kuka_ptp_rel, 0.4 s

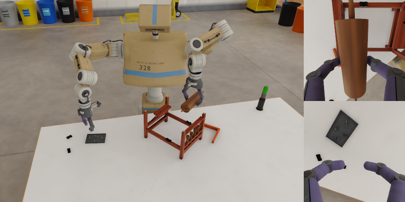R joints 114 28 -128 68 -72 26 90, 489 -362 150, 0 -3 -100, 79 61 -1, 35, tips 0 -26 130, 0 25 131. L joints 138 16 -124 95 -68 41 -144, 411 195 277, 0 1 -100, -61 -80 -1, 46, tips 0 30 145, 0 -32 146. Torso joints 456. Base. Camera 1482 -16 1006, -83 0 -56, -1 100 1

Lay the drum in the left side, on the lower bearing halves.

R: PTP_REL {A1 0.09, A2 -0.41, A3 0.15, A4 0.11, A5 -0.21, A6 -0.06, A7 0.42}
R: GRIP(34.7)
L: PTP_REL {A1 0.01, A2 0.63, A3 -0.21, A4 0.29, A5 0.10, A6 -0.18, A7 -0.32}
L: GRIP(31.0)
SET_base({forward 4.4, left -48.1, turn_left -3.00})
